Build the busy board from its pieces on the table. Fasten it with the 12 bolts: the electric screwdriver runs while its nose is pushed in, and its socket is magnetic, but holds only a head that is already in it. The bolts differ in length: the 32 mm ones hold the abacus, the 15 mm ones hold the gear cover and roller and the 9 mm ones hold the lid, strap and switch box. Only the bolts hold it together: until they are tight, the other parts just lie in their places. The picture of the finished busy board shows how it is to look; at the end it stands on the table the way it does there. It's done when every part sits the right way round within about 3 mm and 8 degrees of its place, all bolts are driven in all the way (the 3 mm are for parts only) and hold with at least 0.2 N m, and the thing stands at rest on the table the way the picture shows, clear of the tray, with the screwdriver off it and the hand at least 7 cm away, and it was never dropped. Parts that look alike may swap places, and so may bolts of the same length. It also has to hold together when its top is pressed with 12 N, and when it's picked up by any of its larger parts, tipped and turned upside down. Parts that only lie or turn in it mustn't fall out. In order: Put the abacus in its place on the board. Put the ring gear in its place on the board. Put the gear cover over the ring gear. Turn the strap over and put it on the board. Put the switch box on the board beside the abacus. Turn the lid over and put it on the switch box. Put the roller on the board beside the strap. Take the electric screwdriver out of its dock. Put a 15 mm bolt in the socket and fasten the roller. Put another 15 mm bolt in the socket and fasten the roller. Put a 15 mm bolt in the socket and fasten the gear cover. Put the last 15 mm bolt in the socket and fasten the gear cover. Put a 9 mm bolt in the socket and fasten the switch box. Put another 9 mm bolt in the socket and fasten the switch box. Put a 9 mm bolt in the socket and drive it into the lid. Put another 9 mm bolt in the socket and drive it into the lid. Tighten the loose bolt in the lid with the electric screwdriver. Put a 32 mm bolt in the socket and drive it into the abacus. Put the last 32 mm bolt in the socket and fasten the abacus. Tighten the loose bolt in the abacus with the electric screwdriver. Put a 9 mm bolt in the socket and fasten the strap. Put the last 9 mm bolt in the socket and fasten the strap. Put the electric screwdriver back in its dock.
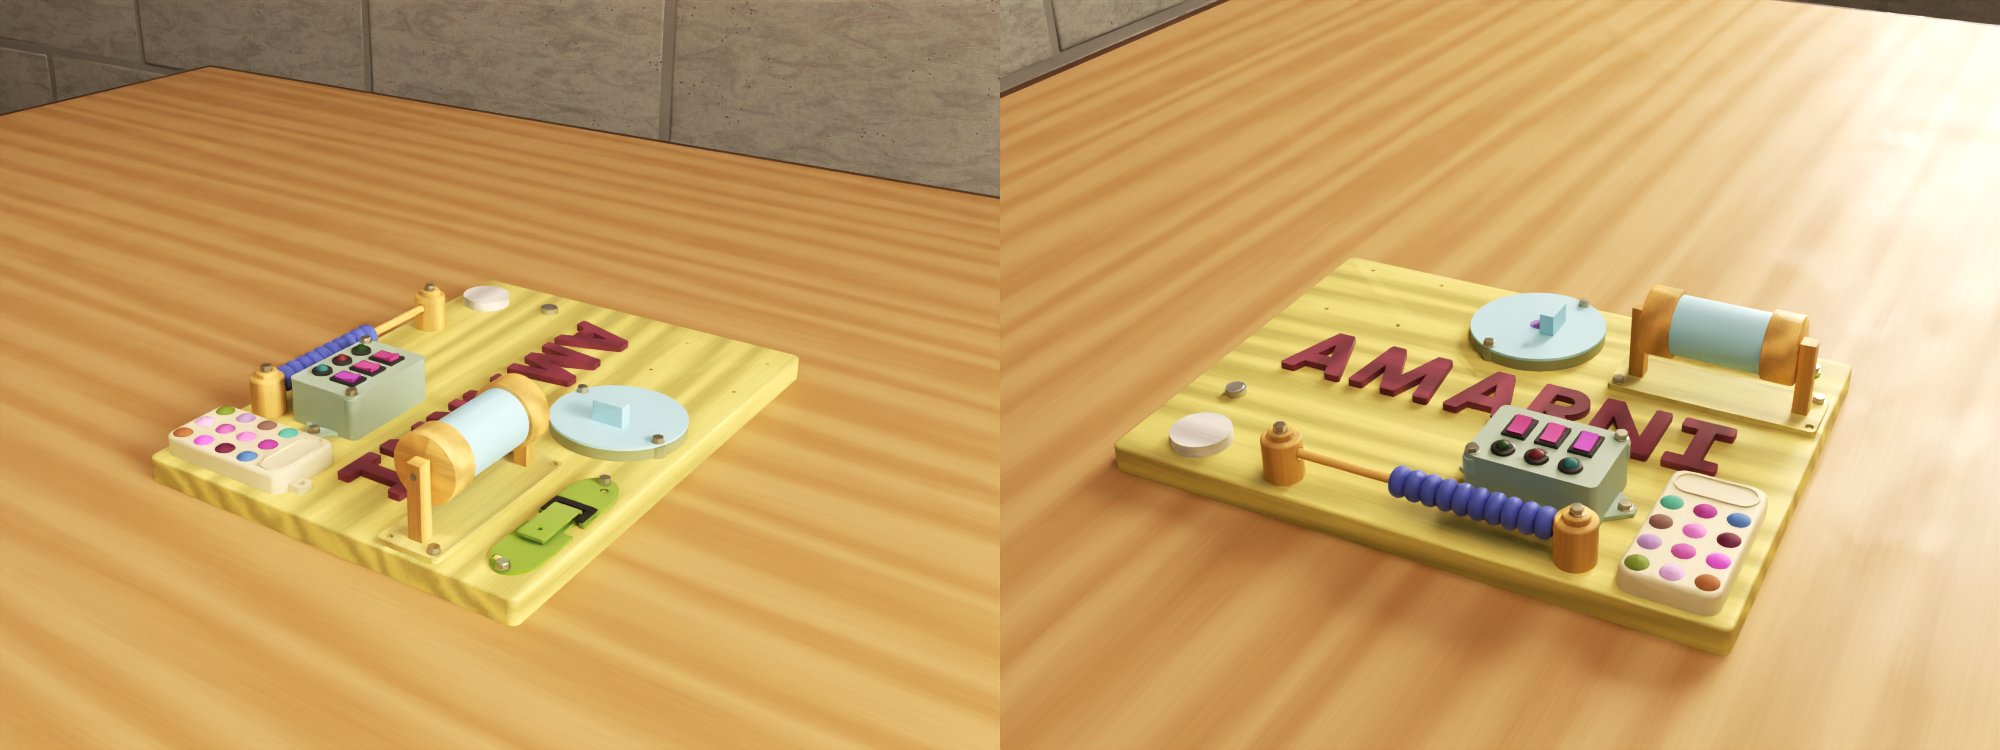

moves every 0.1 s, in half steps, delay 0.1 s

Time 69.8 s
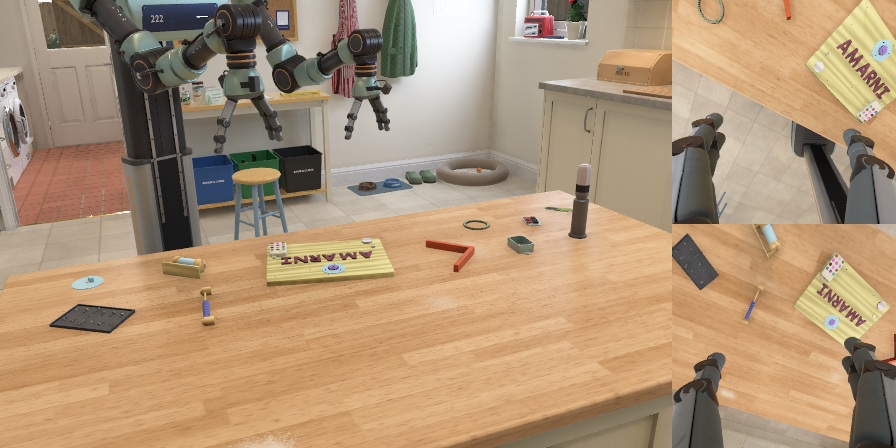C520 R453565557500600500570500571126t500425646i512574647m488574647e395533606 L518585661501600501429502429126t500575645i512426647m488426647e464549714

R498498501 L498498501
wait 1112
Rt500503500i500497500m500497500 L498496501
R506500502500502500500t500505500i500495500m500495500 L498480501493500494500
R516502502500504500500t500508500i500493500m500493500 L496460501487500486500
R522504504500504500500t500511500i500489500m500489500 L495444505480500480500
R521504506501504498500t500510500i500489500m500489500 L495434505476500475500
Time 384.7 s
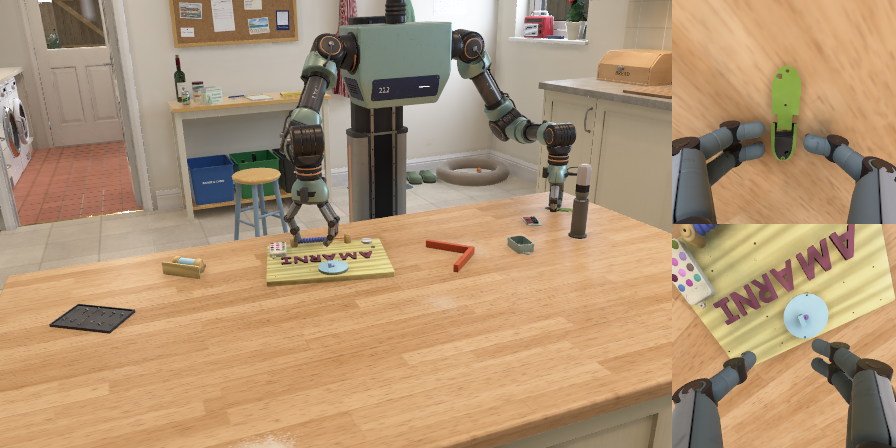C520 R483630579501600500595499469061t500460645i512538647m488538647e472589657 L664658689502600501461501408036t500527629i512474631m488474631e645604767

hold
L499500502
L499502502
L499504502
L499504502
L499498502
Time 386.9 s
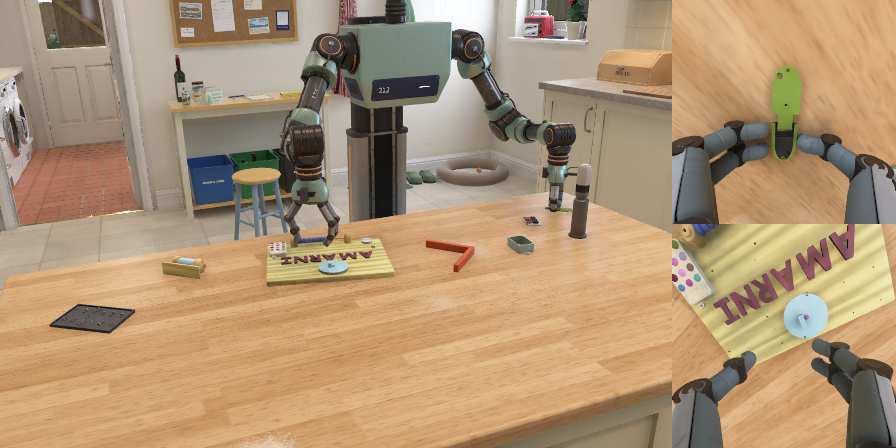C520 R483630579501600500595499469061t500460645i512538647m488538647e472589657 L664658689502600501461501408026t500521629i512478630m488478630e645604767

Lt500498499i500502499m500502499
Lm500502500
Li500502500
Lt500499500
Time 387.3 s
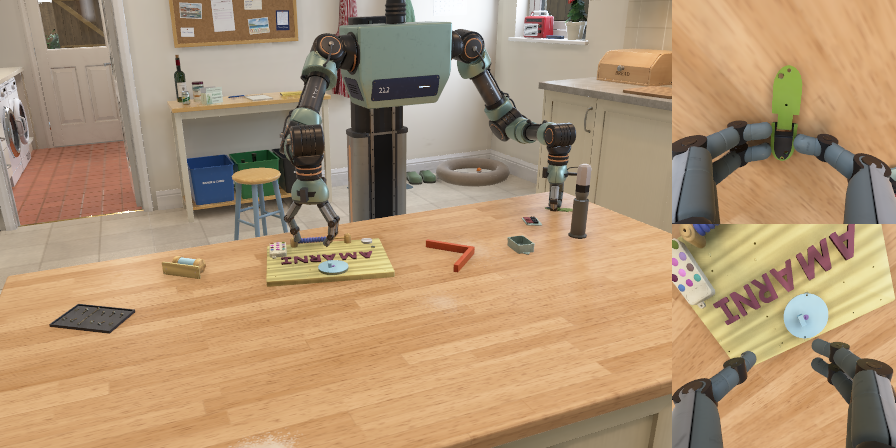C520 R483630579501600500595499469061t500460645i512538647m488538647e472589657 L664658689502600501461501408020t500518628i512481629m488481629e645604767

Lt500498500m500501500
Li500502500m500502500
Lt500498500
Lm500502500
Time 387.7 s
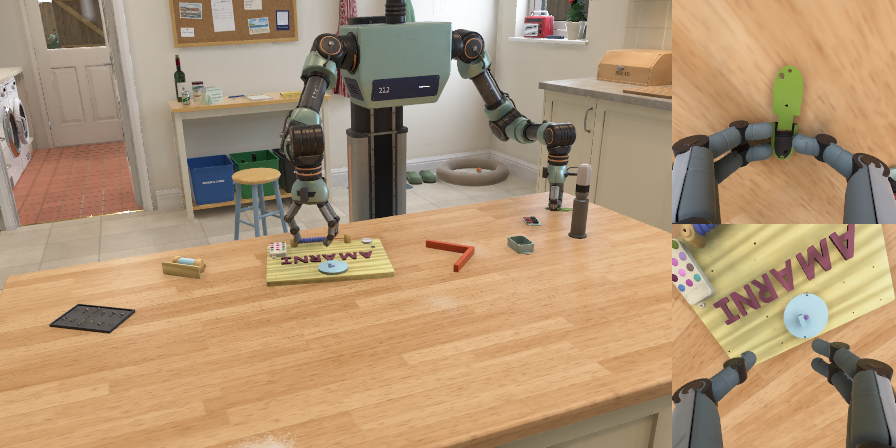C520 R483630579501600500595499469061t500460645i512538647m488538647e472589657 L664658689502600501461501408017t500516628i512482630m488482630e645604767

Lt500498500i500502500
Lm500502500
hold
Lt500498500i500502500m500502500
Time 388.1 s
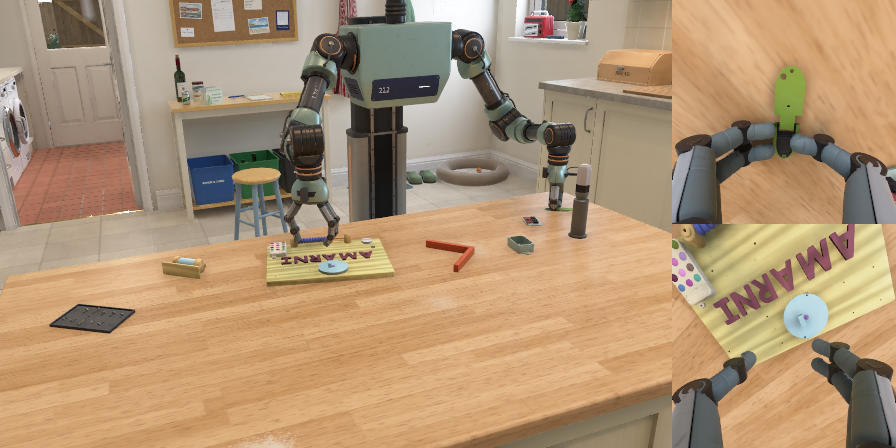C520 R483630579501600500595499469061t500460645i512538647m488538647e472589657 L664658689502600501461501408013t500514628i512484630m488484629e645604767

hold
hold
Lt500498500i500503499m500501500
Lm500501500
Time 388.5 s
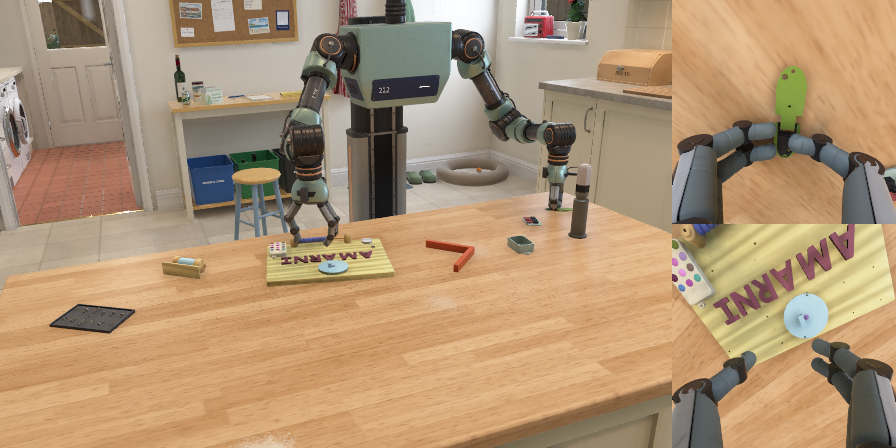C520 R483630579501600500595499469061t500460645i512538647m488538647e472589657 L664658689502600501461501408011t500513628i512485630m488486629e645604767

Lm500502500
hold
Li500501500m500501500
hold
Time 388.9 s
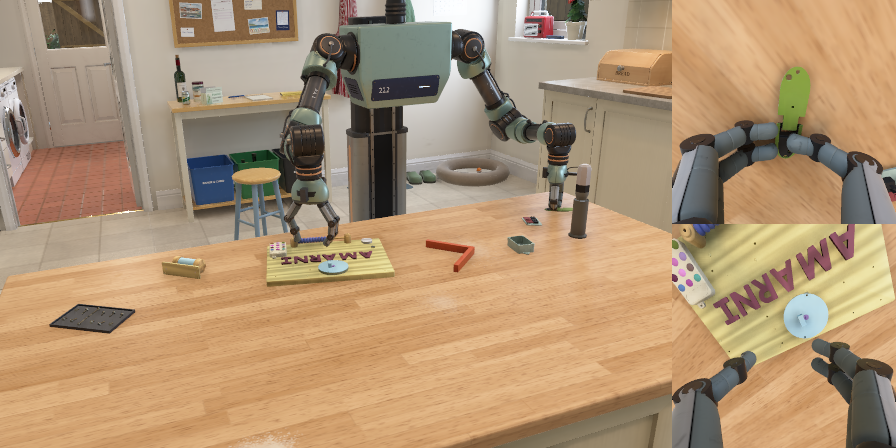C520 R483630579501600500595499469061t500460645i512538647m488538647e472589657 L664658689502600501461501408008t500511628i512486629m488487629e645604767

Lt500501501m500499501
Rt500501500i500499500m500499500
R511494505499498498500 L500488500i500500501
R527488507497494495500 L500468500
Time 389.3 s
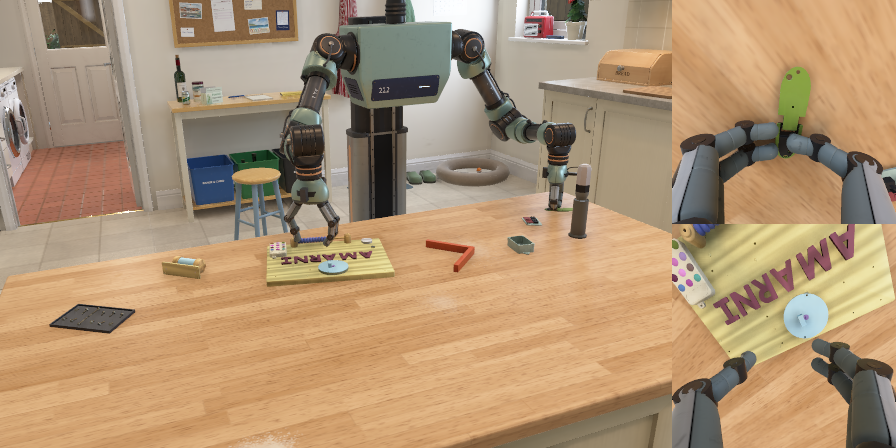C520 R483630579501600500595499469061t500460645i512538647m488538647e472589657 L664658689502600501461501408008t500511628i512487630m488487630e645604767

R549480511496488491500t500503500i500498500m500498500 L495448495498502501500t500502500
R569472514495484486500t500509499i500494499m500494499 L486434484495504503500t500503501
R494500500499502502500t500516497i500488498m500488498 L501504504500500500500
Rt500524494i500481496m500481496
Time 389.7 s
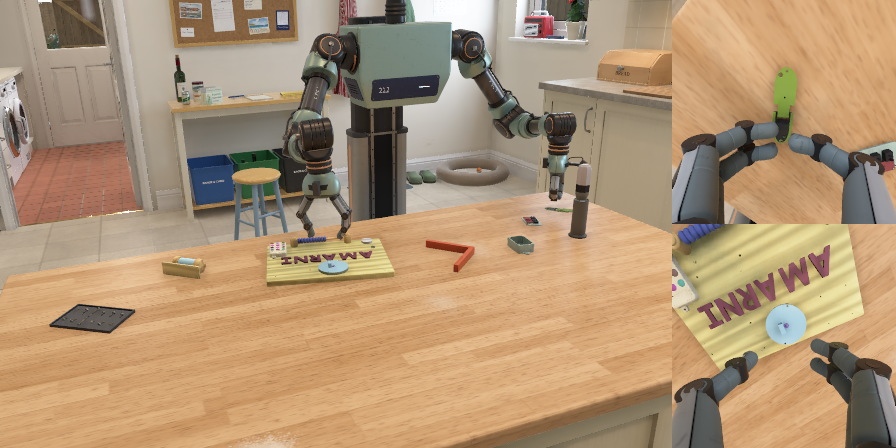C520 R493626581508600497597492477055t500464645i512536647m488536646e474591658 L663648687501600499459499409010t500513629i512486631m488487630e649601766

Rt500521494i500482496m500482496
Rt500513496i500489498m500489498
Rt500504499
Rt500485506i500509504m500509504
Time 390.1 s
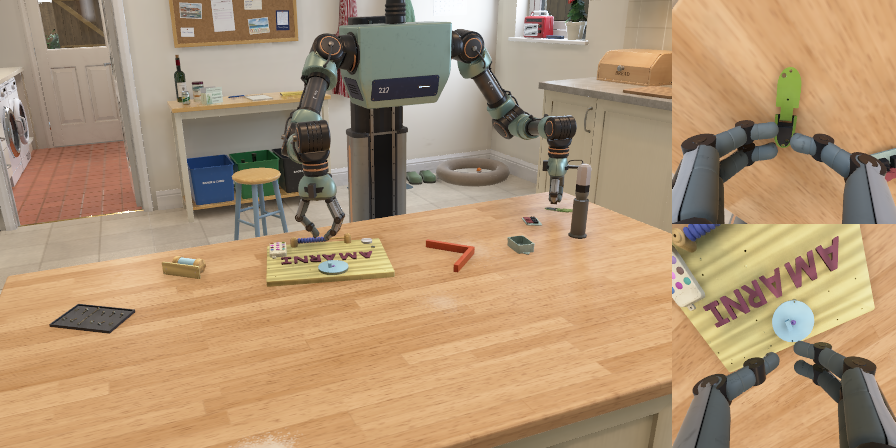C520 R488628580504600498596496473012t500488639i512517643m488517643e473590658 L664653689501600500460500408011t500515629i512486631m488487630e648602767

Rt500477506i500517504m500517504
Ri500516503m500516503
hold
hold
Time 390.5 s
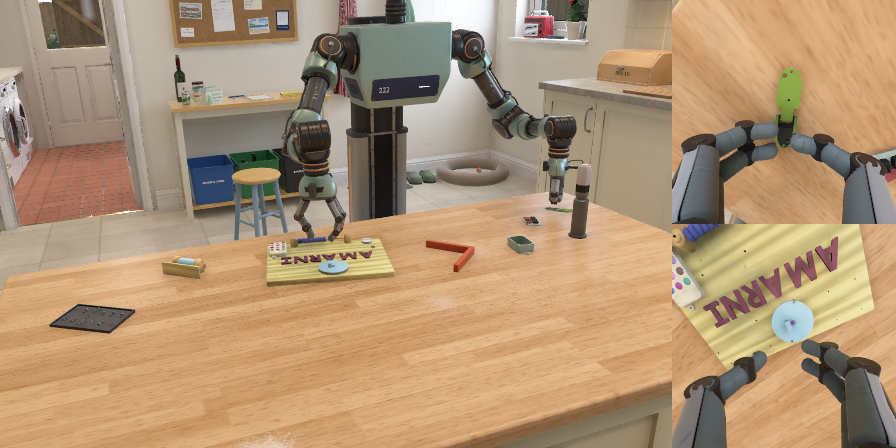C520 R488628580504600498596496473043t500470645i512529647m488529646e473590658 L664653689501600500460500408011t500515630i512486631m488487630e648602767

hold
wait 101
Lt500502500i500497500m500497500
L500502500500502500500t500508500i500492500m500492500
L499506498502506499500t500502500i500498500m500498500
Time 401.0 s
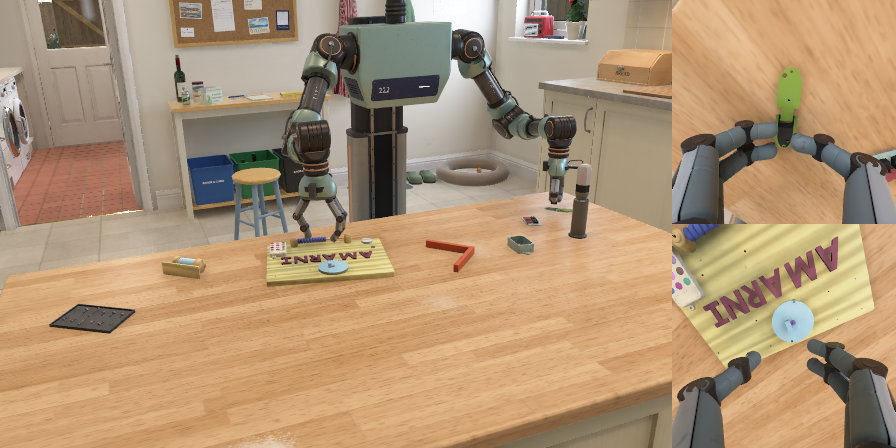C520 R488628580504600498596496473050t500466645i512533647m488533646e473590658 L664653689501600500460500408013t500516630i512485631m488485630e648602767

L499512498502506499500t500509500i500491500m500491500
L498514499500504500500t500508500i500492500m500492500
L499516502500502500500
L499518502
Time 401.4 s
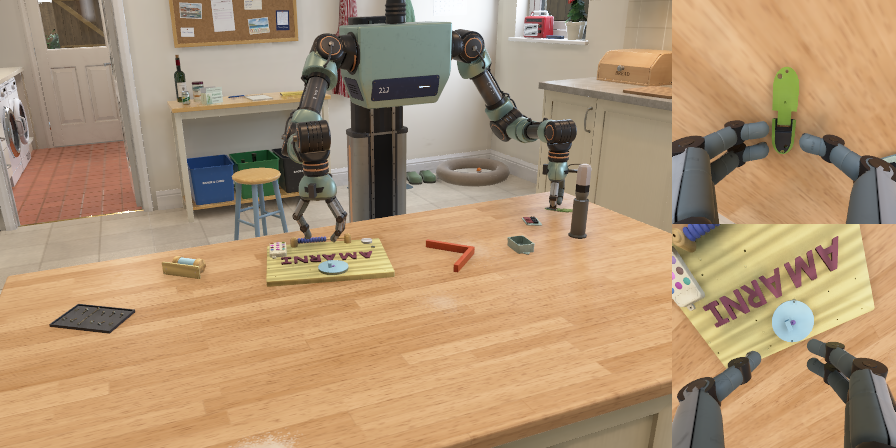C520 R488628580504600498596496473050t500466645i512533647m488533646e473590658 L664656688502600501457502410032t500525629i512476631m488476630e646604766

hold
L500502500
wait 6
L499500502
L499504502
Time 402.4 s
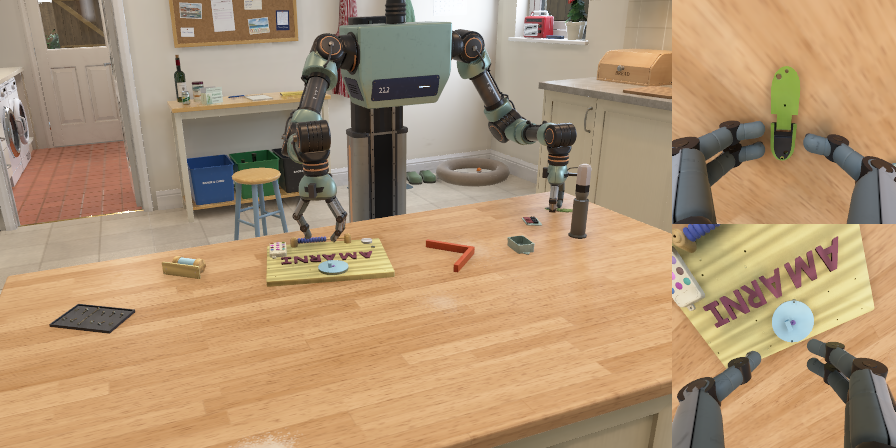C520 R488628580504600498596496473050t500466645i512533647m488533646e473590658 L664658688502600501457502410037t500528630i512474631m488474630e644605765

L499504502
L499504502
L499504502
L499498502
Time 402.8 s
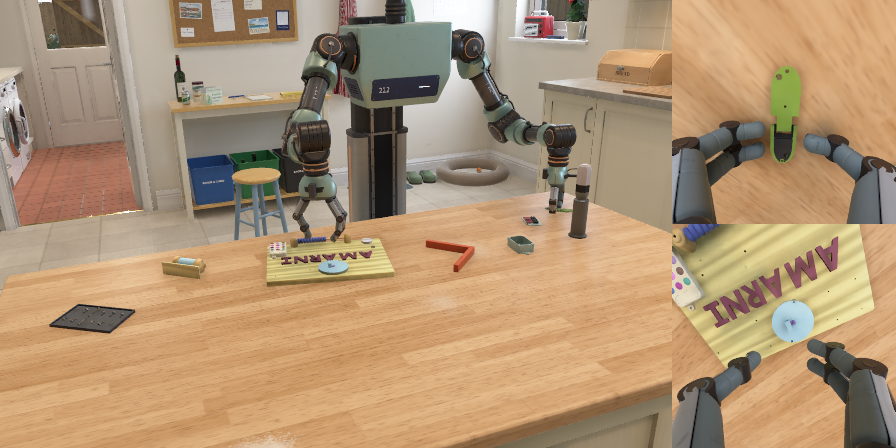C520 R488628580504600498596496473050t500466645i512533647m488533646e473590658 L664659688502600501457502410037t500528629i512474630m488474630e644605765

hold
hold
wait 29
L499496502
Lt500495500i500503500m500503500
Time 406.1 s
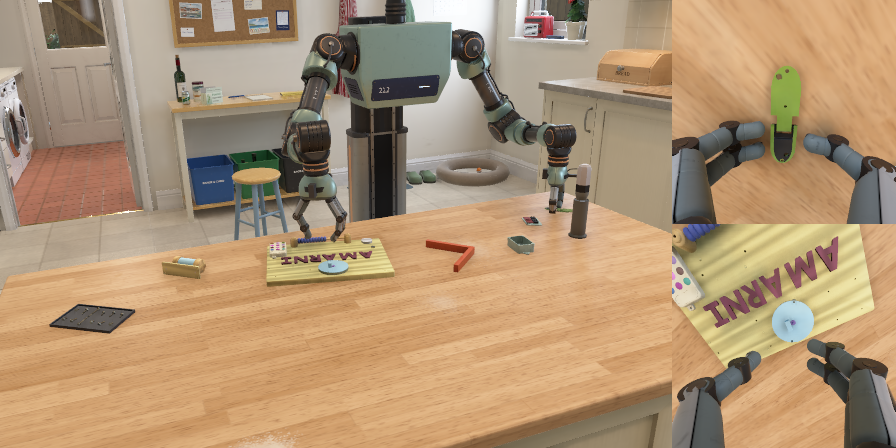C520 R488628580504600498596496473050t500466645i512533647m488533646e473590658 L664659688502600501457502410037t500528629i512474630m488474630e644605765

L499496502t500487500i500512500m500511500
Lm500511500
Lt500500499i500500499m500499500
Lt500500498i500500498m500500499
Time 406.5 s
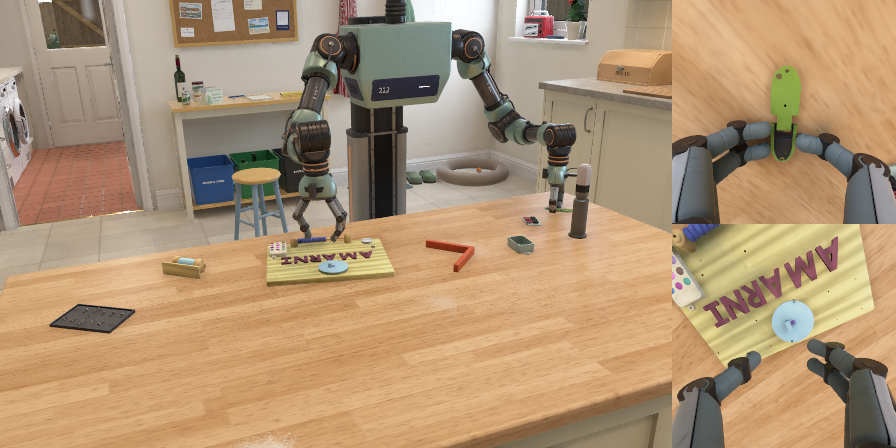C520 R488628580504600498596496473050t500466645i512533647m488533646e473590658 L664658688502600501457502410019t500518630i512482631m488482630e644605765

Lt500499498i500501499m500501499
Lt500497499i500503499
hold
Lt500497500i500502500m500502500
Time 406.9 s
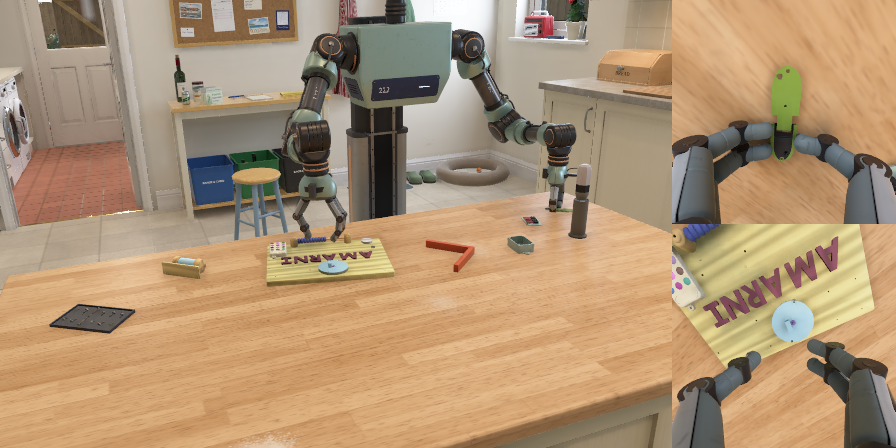C520 R488628580504600498596496473050t500466645i512533647m488533646e473590658 L664658688502600501457502410020t500518628i512482630m488481630e644605765

Lt500497499
hold
Li500503499m500503499
hold
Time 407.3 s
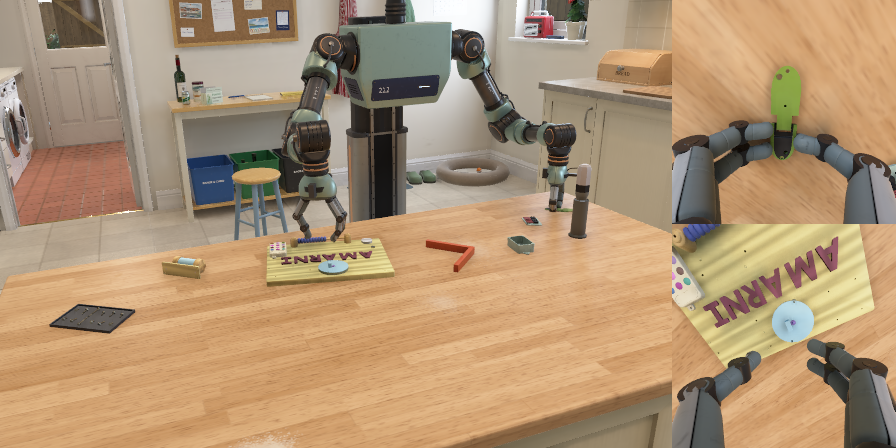C520 R488628580504600498596496473050t500466645i512533647m488533646e473590658 L664658688502600501457502410019t500518629i512482630m488481630e644605765

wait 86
L499496502
L499492502
L499486502
L499480502
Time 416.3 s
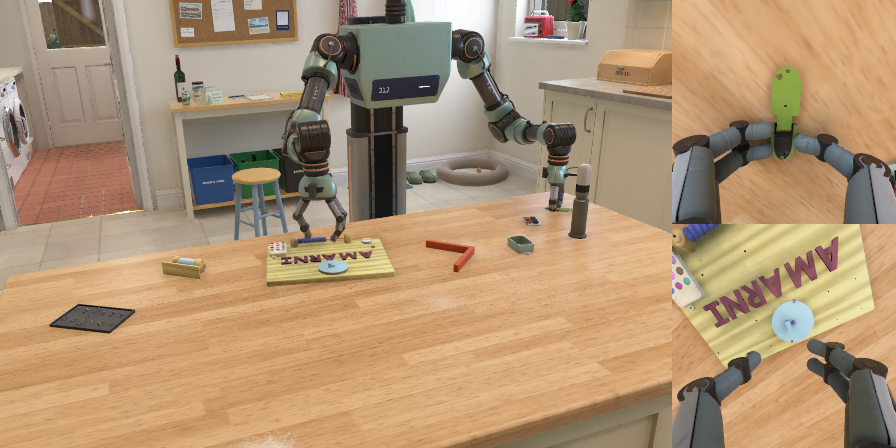C520 R488628580504600498596496473050t500466645i512533647m488533646e473590658 L663658688502600501457502410019t500518629i512482630m488482630e644605765

L500476500
L500478500
L499486502
hold
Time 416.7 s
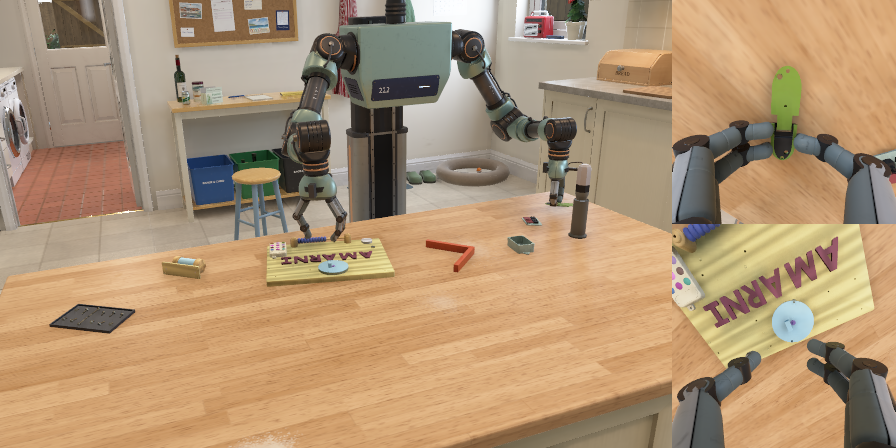C520 R488628580504600498596496473050t500466645i512533647m488533646e473590658 L664653688502600501457502410019t500518629i512482630m488482630e647603765

hold
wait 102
Rt500501500i500498500m500499500
R511494505499498498500t500509500i500490500m500490500 L499486502
R527488507497494495500t500511500i500488500m500488500 L500468500
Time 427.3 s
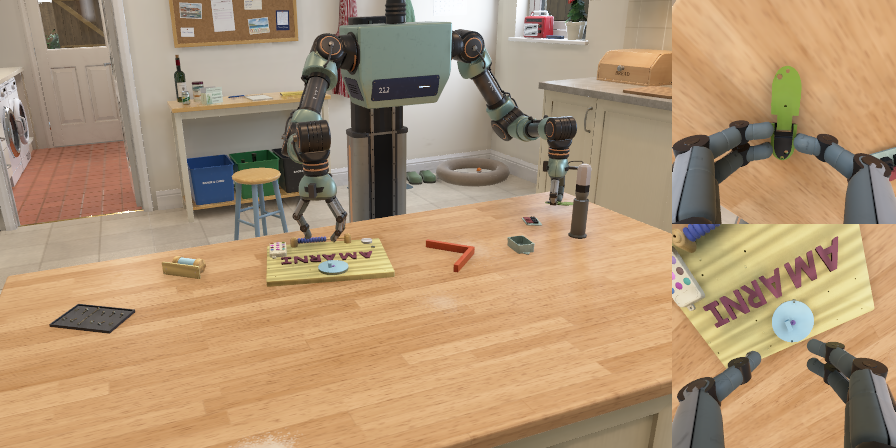C520 R488628580504600498596496473050t500466645i512533647m488533646e473590658 L663653688502600501457502410019t500518629i512482630m488482630e647603765

R547480510496488491500t500511500i500488500m500488500 L488456484495504503500
R565472511495484488500t500505500i500496500m500496500 L468456465488510505500
R579468513493482486500t500510497i500492498m500493498 L454458446483516508500
R583468514494480484500t500521492i500484494m500484494 L448464440480518511500
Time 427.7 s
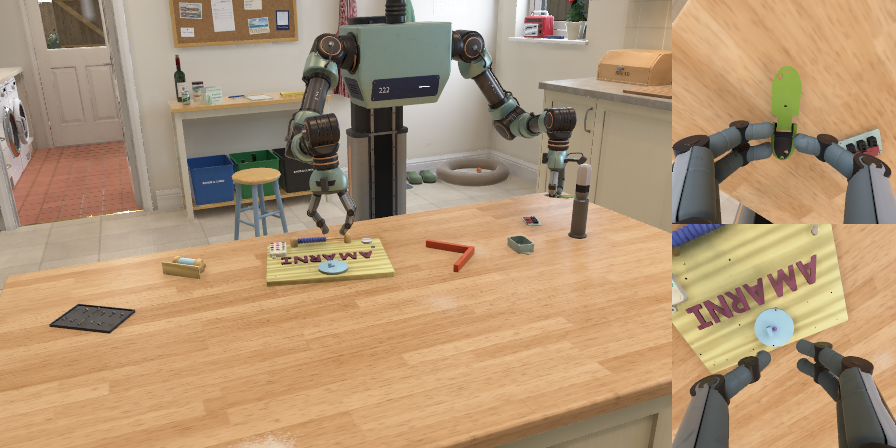C520 R498624582510599496598489481027t500477645i512521647m488521647e476592658 L660645684500600497453497412019t500518629i512482630m488482630e648603763

R587468515494480482500t500530485i500475490m500476490 L443466435478518513500
R588470513494480482500t500524487i500479491m500479491 L444468437478518511500
R588470513494480484500t500487507i500509505m500508505 L444468437478518511500
R589468515494480484500 L443468433478518511500
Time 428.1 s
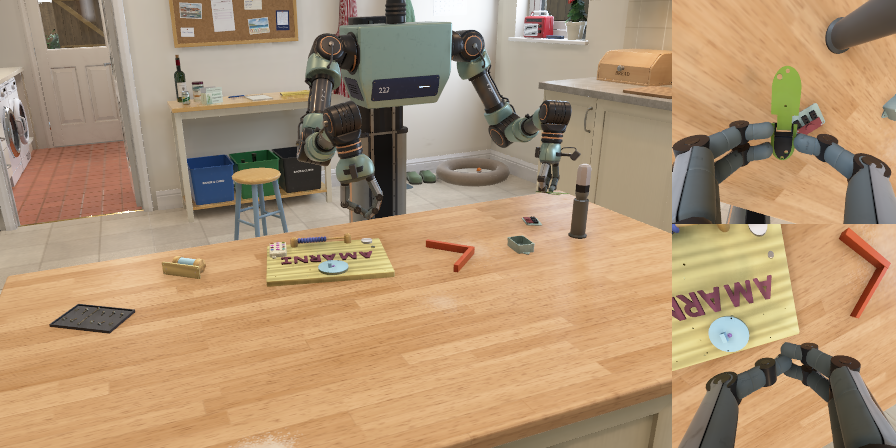C520 R517618585523597494597476496000t500500636i512504640m488505640e484594658 L648638670490598482443480421019t500518629i512482630m488482630e641607754

R591466516494480484500 L442466431478518511500
R588466513494480484500 L443466433478518511500
R585468514494480484500t500497501 L443466435478518511500
R583470514494480482500m500501500 L442466437478518511500
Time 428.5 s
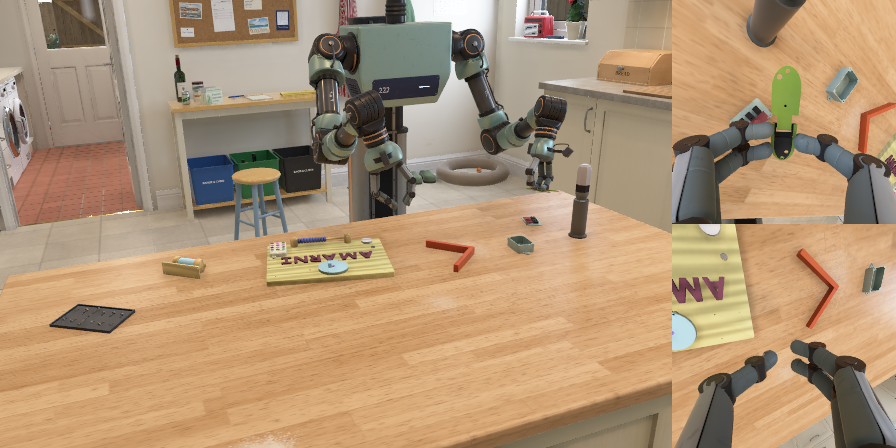C520 R537611588535593494593465512015t500484645i512516646m488515646e495594658 L635631654479593469435463434019t500518629i512482630m488482630e632611742

R587468515494480482500 L441466435478518511500
R587468517494480484500 L443468433478518511500
R586466519492480483500 L443468433478518511500
R588466519492480483500 L445468434478518511500
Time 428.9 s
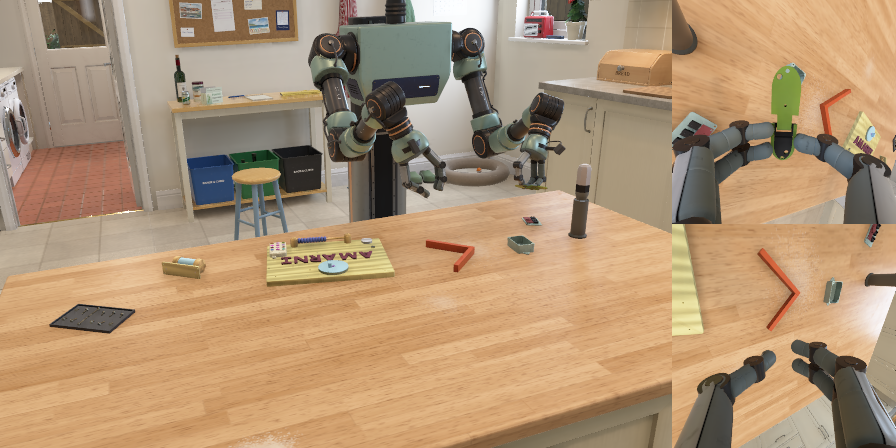C520 R556604591547588496585455528017t500482645i512516647m488516646e506593658 L622624639467585459430449450019t500518629i512482630m488482630e622611730

R586466519494480484500 L447470436478518511500t500497499
R588466519494480482500 L445468434478518511500
R585468516494480482500 L444466431478518511500
R579470515494482484500 L441468433478518511500i500503499m500503499
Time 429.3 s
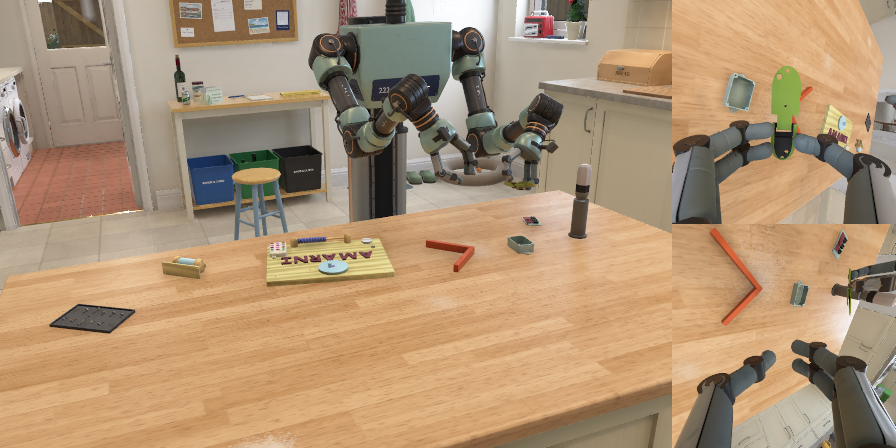C520 R575597595558581500574447542017t500482645i512516647m488516646e517590659 L610617624454575452429437469019t500518629i512482630m488482630e615608719

R563476511495486488500 L445468436478516511500t500496498
R544482507496490493500 L451470441481516509500
R521490506497494495500 L462476455483512508500
R507494504 L471484468488508507500
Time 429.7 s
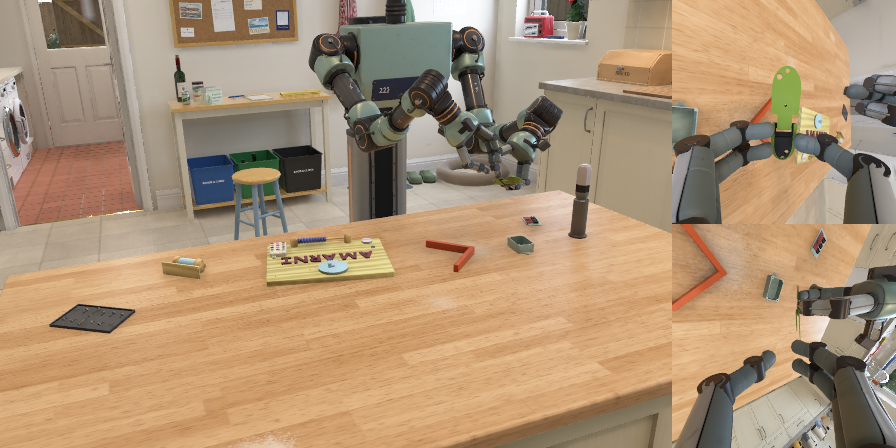C520 R590592597565576504564443552017t500482645i512516647m488516646e524585659 L598610609442563449432428488019t500518629i512482630m488482630e610603709

L483492485
L493494496498502501500
L499496502498500499500
hold
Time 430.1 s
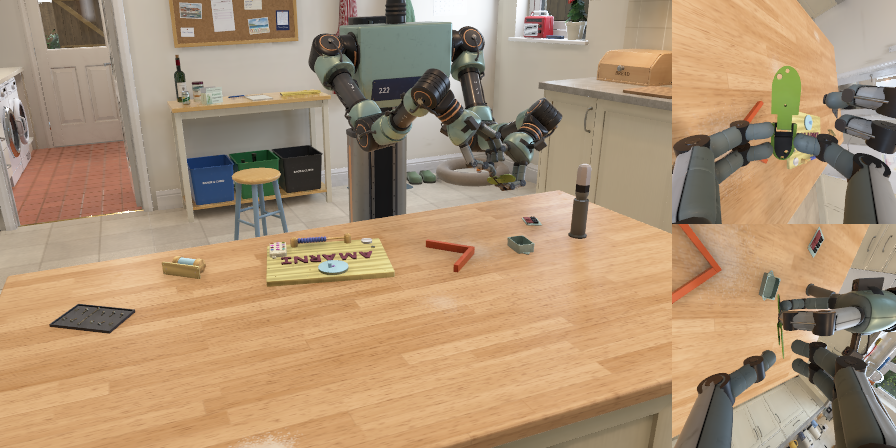C520 R591592597566575504562442553017t500482645i512516647m488516646e525585659 L594608604438559448434425495019t500518629i512482630m488482630e609601706

hold
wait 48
Lt500496497
hold
hold
